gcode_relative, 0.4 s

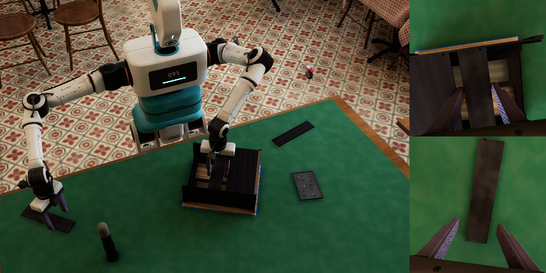R 399 -590 804, 0 0 -100, -73 68 0, 79. L 475 61 878, 0 0 -100, -51 -86 0, 59. Base. Camera 1451 -347 2160, -66 24 -71, 36 93 -2

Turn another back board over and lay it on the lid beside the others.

T2 G91 G1 X-1.2 Y-1.9 Z14.4
